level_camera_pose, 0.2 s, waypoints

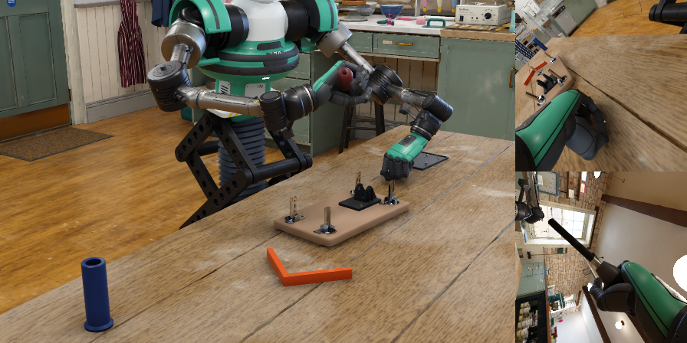R 243 291 1427, 97 17 -17, 24 -66 71, 0, tips 36 62 103, 20 36 70, 5 35 71, -9 30 67, -21 29 66. L 359 600 1747, -3 100 6, 86 0 51, 0, tips 18 -40 105, 19 -54 107, 7 -44 64, -10 -42 58, -21 -41 52. Base. Camera 594, 0 31 95, 100 1 0
R561573607597517483524434571000t500500500i500500500m500500500r500500500l500500500 L590650687497600506586500551000t500500500i500500500m500500500r500500500l500500500 B500500500

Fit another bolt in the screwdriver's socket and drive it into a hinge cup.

R561573607597516483524434571000t499502499i501509487m500507484r498510483l499510478 Lt500499499i500501499l501500500
